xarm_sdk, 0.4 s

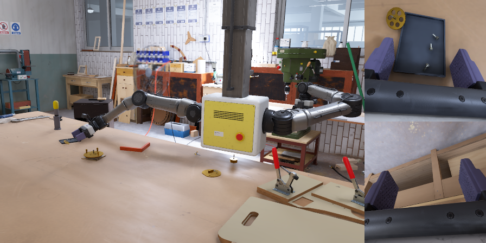R 468 -261 171, -8 3 -100, -34 -94 0, 93. L -185 952 26, -82 42 -39, 45 89 -1, 85. Base. Camera -1530 -545 557, 85 47 -22, 49 -87 1
right.set_servo_cartesian([468.2, -260.6, 171.0, -180.0, 4.8, -20.2])
right.set_gripper_position(839)
left.set_servo_cartesian([-185.1, 952.0, 25.7, -178.7, -67.3, 151.8])
left.set_gripper_position(766)
base.move(0.0, 0.0, 0.0)

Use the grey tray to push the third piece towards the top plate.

right.set_servo_cartesian([468.3, -260.8, 171.2, -180.0, 4.8, -20.2])
left.set_servo_cartesian([-185.1, 951.5, 25.1, -178.7, -67.3, 151.8])
left.set_gripper_position(404)
base.move(0.1, -0.2, 0.0)
